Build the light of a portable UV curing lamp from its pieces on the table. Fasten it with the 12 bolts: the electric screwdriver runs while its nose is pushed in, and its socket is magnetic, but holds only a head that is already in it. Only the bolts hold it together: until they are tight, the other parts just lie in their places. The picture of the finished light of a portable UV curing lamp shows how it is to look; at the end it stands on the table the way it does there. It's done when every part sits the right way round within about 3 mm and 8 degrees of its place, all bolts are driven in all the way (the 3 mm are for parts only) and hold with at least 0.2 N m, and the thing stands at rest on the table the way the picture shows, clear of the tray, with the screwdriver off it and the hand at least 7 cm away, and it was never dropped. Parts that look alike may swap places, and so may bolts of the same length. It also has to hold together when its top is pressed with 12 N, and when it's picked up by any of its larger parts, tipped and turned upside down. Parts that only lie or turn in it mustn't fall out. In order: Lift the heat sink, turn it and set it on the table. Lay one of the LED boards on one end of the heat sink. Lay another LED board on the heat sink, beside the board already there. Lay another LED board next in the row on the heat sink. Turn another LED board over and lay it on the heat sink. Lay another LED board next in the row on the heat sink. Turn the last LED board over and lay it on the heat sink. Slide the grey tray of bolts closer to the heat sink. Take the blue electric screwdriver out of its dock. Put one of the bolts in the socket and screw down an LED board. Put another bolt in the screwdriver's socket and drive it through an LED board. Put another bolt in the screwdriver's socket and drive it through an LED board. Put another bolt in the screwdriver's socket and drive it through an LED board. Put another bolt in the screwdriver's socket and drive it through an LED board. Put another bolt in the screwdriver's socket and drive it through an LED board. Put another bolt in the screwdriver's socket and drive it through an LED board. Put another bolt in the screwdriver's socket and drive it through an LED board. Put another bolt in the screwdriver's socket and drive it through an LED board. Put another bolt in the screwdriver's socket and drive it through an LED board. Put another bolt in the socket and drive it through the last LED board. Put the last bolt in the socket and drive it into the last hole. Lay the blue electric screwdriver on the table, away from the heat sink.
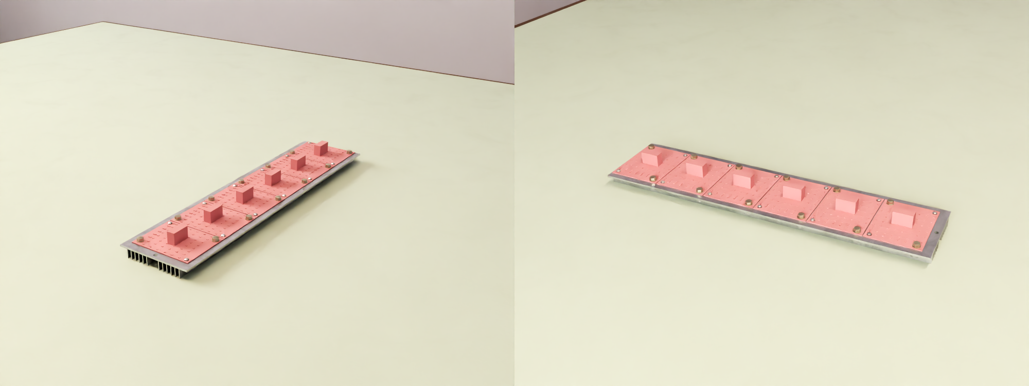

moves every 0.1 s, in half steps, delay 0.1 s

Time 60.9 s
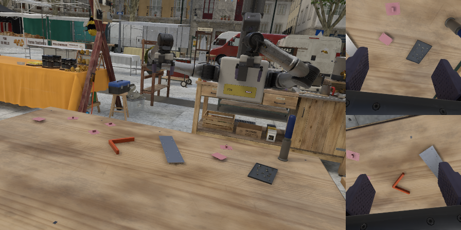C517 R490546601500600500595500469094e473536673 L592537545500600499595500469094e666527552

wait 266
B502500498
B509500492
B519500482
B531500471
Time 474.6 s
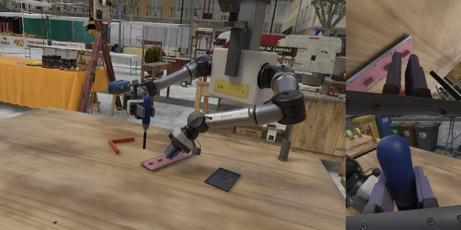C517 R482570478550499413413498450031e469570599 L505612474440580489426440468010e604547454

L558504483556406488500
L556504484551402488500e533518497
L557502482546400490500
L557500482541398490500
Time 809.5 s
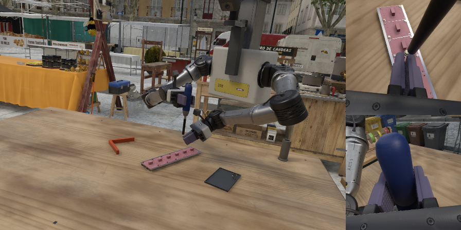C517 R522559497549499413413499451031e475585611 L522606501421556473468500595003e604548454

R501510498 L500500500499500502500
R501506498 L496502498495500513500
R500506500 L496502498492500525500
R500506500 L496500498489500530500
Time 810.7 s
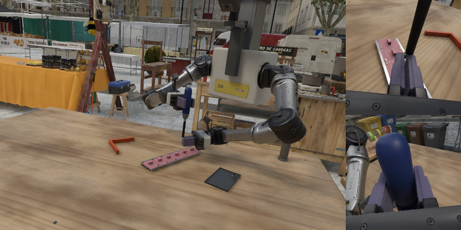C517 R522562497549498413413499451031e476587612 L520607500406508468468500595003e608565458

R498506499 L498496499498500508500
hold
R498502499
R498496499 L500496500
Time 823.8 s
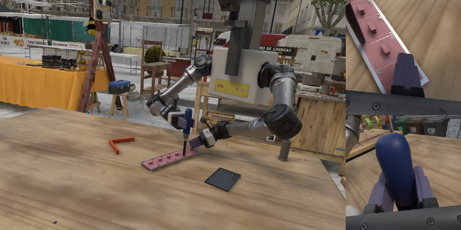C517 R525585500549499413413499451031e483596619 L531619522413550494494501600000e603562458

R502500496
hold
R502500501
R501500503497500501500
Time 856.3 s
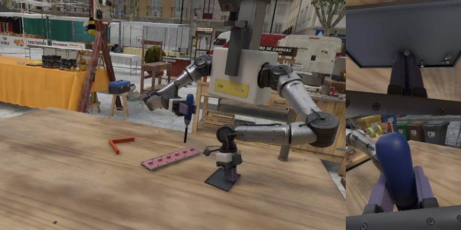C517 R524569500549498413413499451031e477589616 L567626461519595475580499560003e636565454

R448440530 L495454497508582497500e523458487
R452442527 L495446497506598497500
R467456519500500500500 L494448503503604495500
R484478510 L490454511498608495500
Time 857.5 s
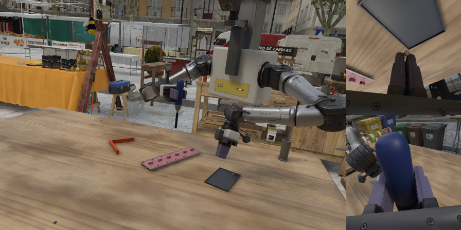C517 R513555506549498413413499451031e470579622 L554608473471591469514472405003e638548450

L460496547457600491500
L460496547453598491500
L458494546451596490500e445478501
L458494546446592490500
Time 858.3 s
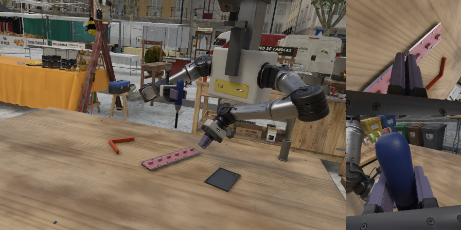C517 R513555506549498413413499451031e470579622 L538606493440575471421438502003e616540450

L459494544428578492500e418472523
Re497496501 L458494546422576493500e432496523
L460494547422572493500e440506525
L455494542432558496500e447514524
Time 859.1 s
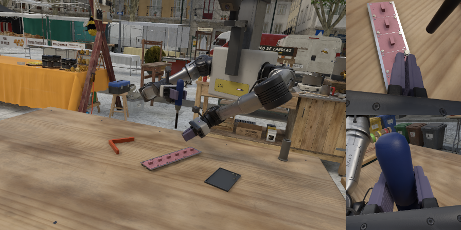C517 R513555506549498413413499451031e470579622 L520605509422556474468499595003e588536460

L469504508
L487504504500500500500
hold
L498500499
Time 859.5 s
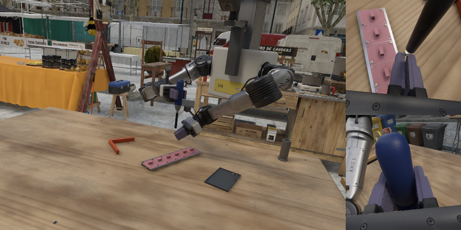C517 R513555506549499413413499451031e470579622 L512605511422556474468500595003e582537463

hold
hold
L500500500500502500500
hold
hold
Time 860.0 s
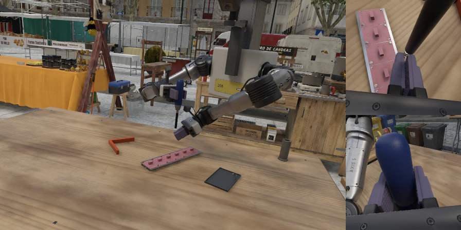C517 R513555506549499413413499451031e470579622 L512605511422556474468500595003e582537463

hold
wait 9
R496504503
R493514505
R492520507
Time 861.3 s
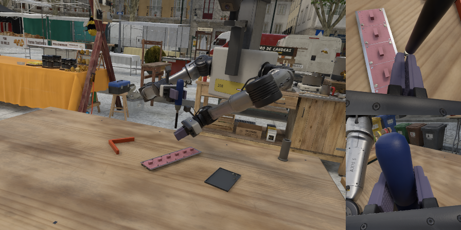C517 R513556507549499413413499451031e470579623 L512605511421556474469500595003e582536463

R495518504
R497514501
R499512497
R501508498 L498500499498500508500
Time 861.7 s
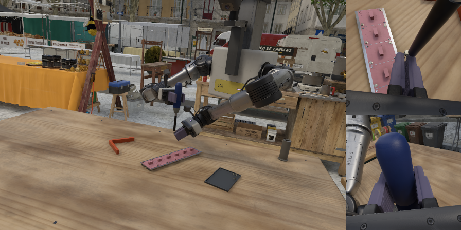C517 R512560508549499413413499451031e471581625 L512605511421556474469500595003e582536463

R500506500 L494500499493500521500
L494500499490500528500
R500504500 L494498499489500530500
R500504500 L494498499491500531500
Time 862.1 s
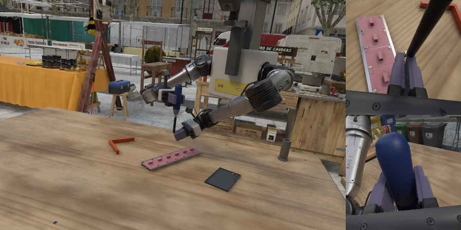C517 R512561507549498413413499451031e471582625 L511606511416546472469500595003e583542463

L494498499491500531500e518560500
R500506500 L495496497490500533500
L495496497490498533500
R501504498 L495494497490500533500e511546508
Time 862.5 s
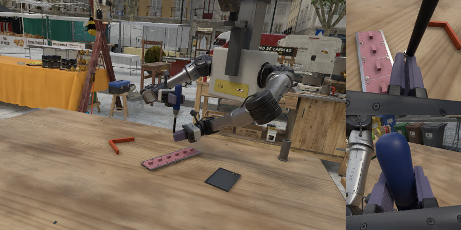C517 R512561507549498413413498451031e471583625 L510606510408524469469500595003e586553463

L494494499491500531500e521556507
L496496498492500523500
R500506500 L498498499496500512500
hold
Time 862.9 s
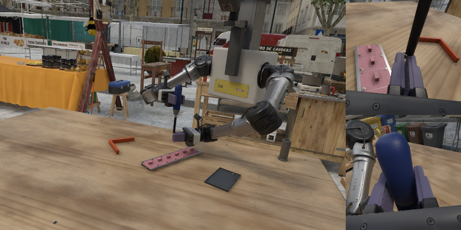C517 R512561507549498413413498451031e472583625 L509606510405504468468500595003e589562465

R496504498 L498496499
R498500499 L500494500499500502500
R500494500
R500490500
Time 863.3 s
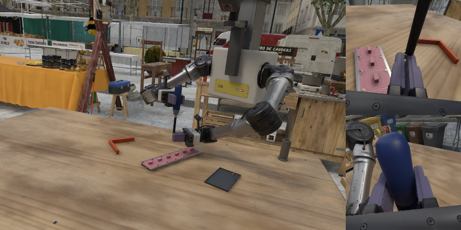C517 R512561507549498413413499451031e472582625 L509606510405502468468500595003e588562465

R497490501
R497490501
L501504498
hold
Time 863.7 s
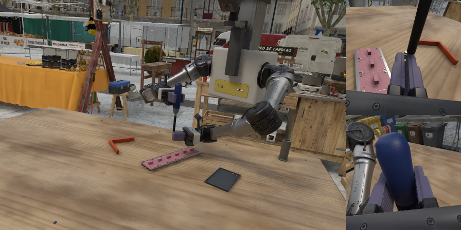C517 R512559507549499413413499451031e471581624 L509605510405501468468500595003e588562465

L500502500
hold
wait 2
R501498498
hold
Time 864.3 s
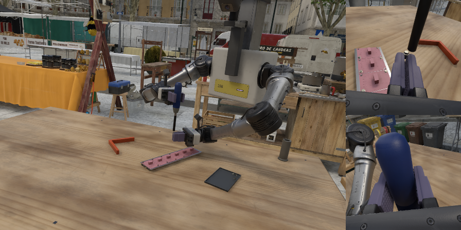C517 R512559507549499413413499451031e471581624 L509605510405501468468500595003e588562465

hold
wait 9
R498502495
R497506492
R499506493
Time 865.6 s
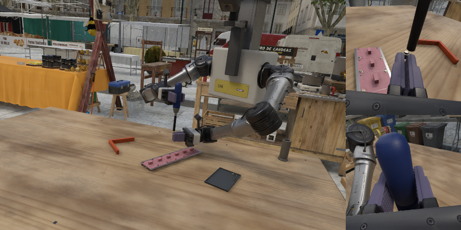C517 R512559507549499413413499451031e471581624 L509605510405501468468500595003e588562465

R501506498
R502504501
R503504504
R501502503
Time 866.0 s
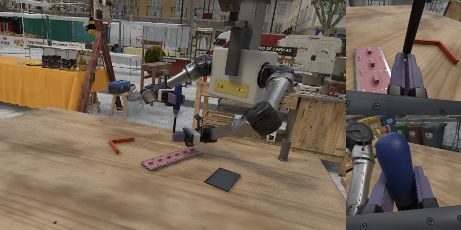C517 R512560506549498413413499451031e471582623 L509605510405501468468500595003e588562465

R497502501
R494500499
R495500497
R499500497
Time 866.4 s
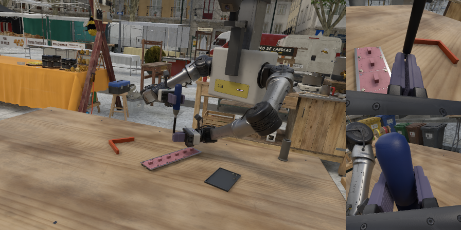C517 R512561506549498413413499451031e472582624 L509605510405502468468500595003e588562465

R504502497
R504500500
hold
R500502500
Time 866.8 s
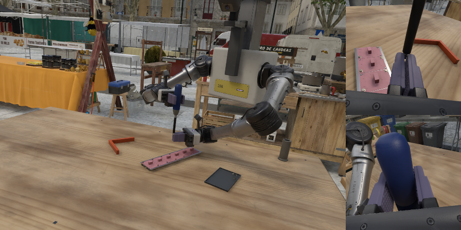C517 R512561506549499413413499451031e471582623 L509606510405502468468500595003e589562465

R497506501
R498510499
R498512499
R500510500
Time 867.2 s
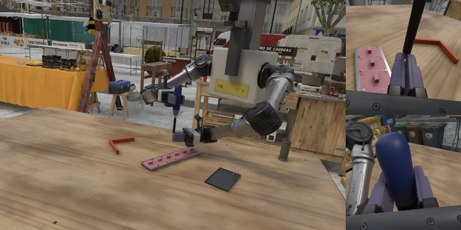C517 R512561506549498413413499451031e472583624 L509606510405502468468500595003e588562465

R500508500
hold
hold
hold
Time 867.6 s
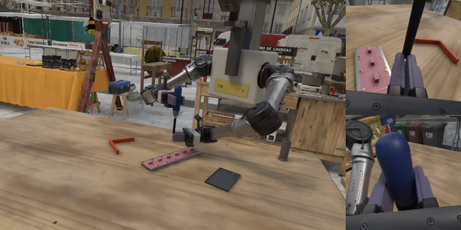C517 R512562506549498413413499451031e472583624 L509606510405502468468500595003e589562465

R500500500 L500500500500500500500
L500500500500500500496
hold
hold
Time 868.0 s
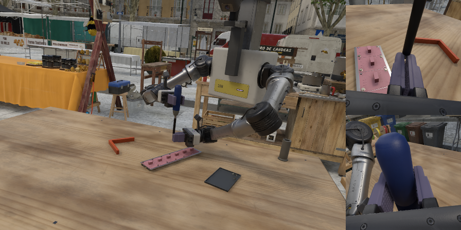C517 R512562506549498413413499451031e472583624 L509606510405503468468500595003e589562465

L501498498499500502509
L501498498500500500497
hold
hold
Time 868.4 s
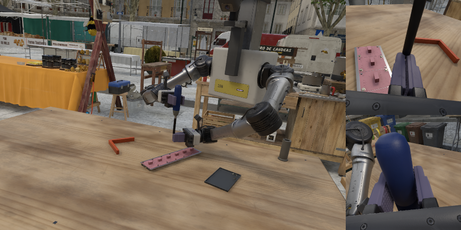C517 R512562506549498413413499451031e472583624 L509606510405503469469500595001e589562465

R500502500 L500498500499500502509
hold
hold
hold
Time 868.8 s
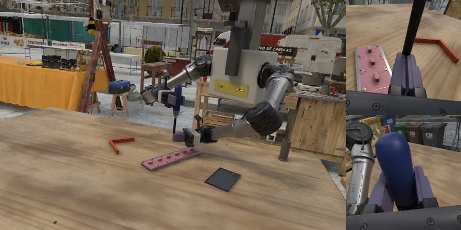C517 R512562506549498413413499451031e472583624 L509606510405502469469500595001e589562465

hold
hold
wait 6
R500498500
R500492500
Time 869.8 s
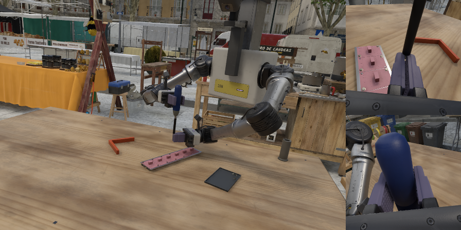C517 R512562506549498413413499451031e472583624 L509606510405502469469500595002e589562465

R498488499
R498486499
R500486500 L500502500501500498509
R500488500
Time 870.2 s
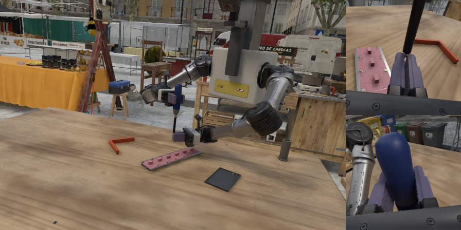C517 R512560506549499413413499451031e471582623 L509605510405502469469500595003e589562465

hold
R498494499
hold
hold
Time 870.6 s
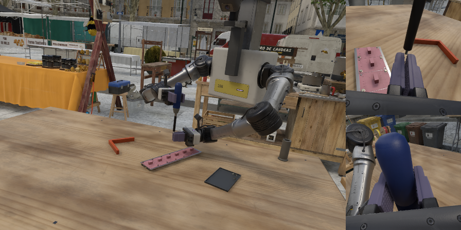C517 R512559506549499413413499451031e471581623 L509605510405502469469500595001e589562465

L500502500500500500497
hold
L500500500
L500498500500500500509
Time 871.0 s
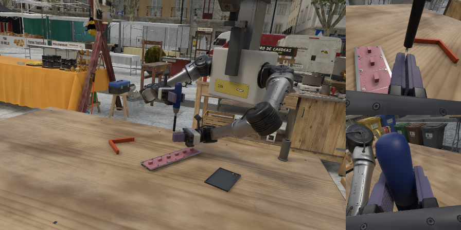C517 R512559506549498413413499451031e471581623 L509606510405502469469500595001e589562465

R500498500
hold
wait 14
L501500498500500500514
hold
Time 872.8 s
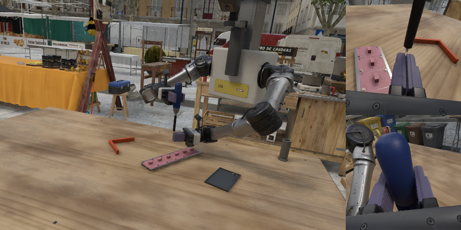C517 R512559506549499413413499451031e471581623 L509606510405502469469500595000e589562465

hold
hold
hold
hold
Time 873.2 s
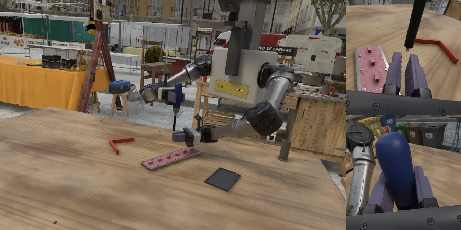C517 R512559506549499413413499451031e471581623 L509606510405502469469500595014e589562465

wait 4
L504500502501502498500
L515500506502502492500
R502504501 L532506512504506484500
R504512502 L550516517506510471500e536494478
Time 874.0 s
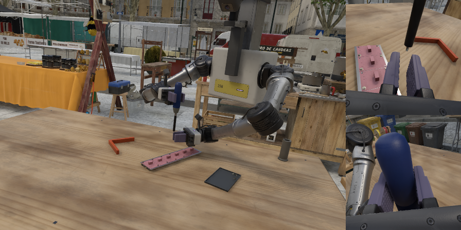C517 R512559506549499413413499451031e471581623 L511606510405505469469500595014e590562464

R508524506 L563532522508514463500e549500476
R515540510 L571548528511516458500
R518552514 L563550526509516462500e544510485
R519562516 L544540519506512471500
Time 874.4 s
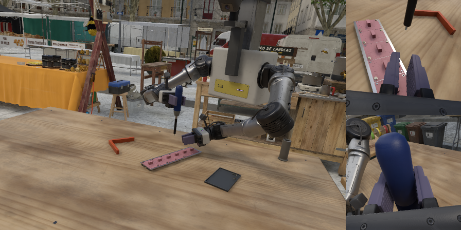C517 R513564507549498413413499451031e472584625 L523612515407529479478501598014e598561460

R519562516 L526524511504508484500
R518558514
R511548510
R508534506 L499500497
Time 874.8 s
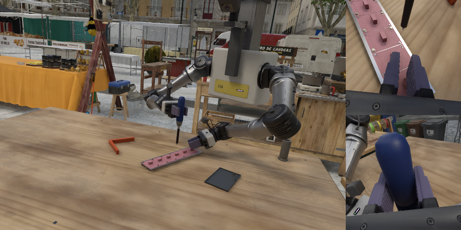C517 R517576511549498413413499451031e478591630 L530617518410542486485500599014e602562459

R505518503
R502506501
hold
hold
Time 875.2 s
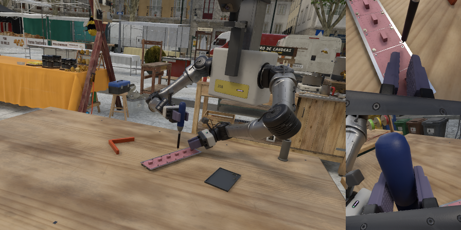C517 R518581512549498413413499451031e481595631 L530617518410542486485500599014e602562459

hold
hold
hold
hold
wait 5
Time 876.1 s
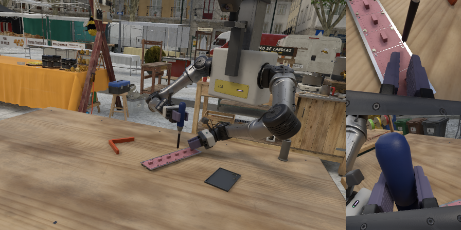C517 R518581512549499413413499451031e481595631 L530617518410542486485500599014e602562459

hold
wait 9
R500500500 L495498497501502498486
R502504501 L486494493501504494500
R503506499 L474492484500508491500
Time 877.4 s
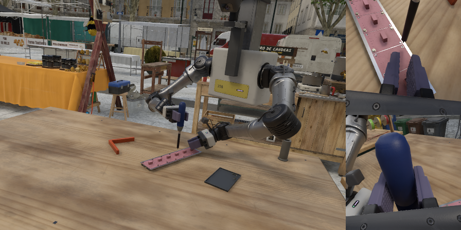C517 R518581512549499413413499451031e481595631 L529617518410542486485500599014e602562458

R501508498 L462494478499514488500
R498508499 L464504479502514488500
R498508499 L481516488
R500506500 L497522496
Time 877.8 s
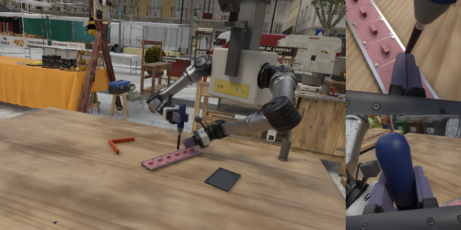C517 R518583512549499413413499451031e482596632 L523616514413549493493501600000e600554457

R502504501 L504516502
R502502501 L500508500
R499502497
hold
